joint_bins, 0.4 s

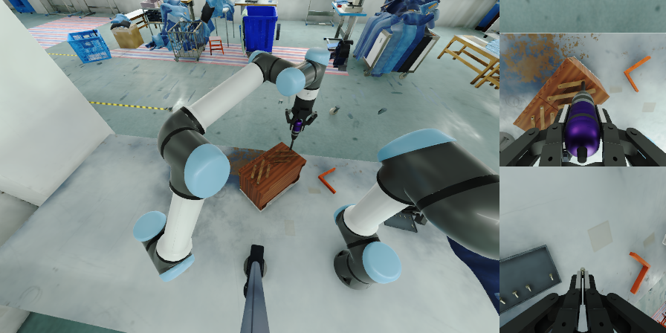R joints -73 -9 133 103 76 -54, 326 -614 109, 13 42 -90, 33 84 44, 2. L joints 37 31 47 78 90 38, 537 -114 364, -1 1 -100, 0 -100 -1, 36. Camera -87 11 856, 60 9 -80, 15 -99 0

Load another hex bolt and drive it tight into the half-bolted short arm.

135 122 126 83 111 160 0 128 128 128 128 128 128 77
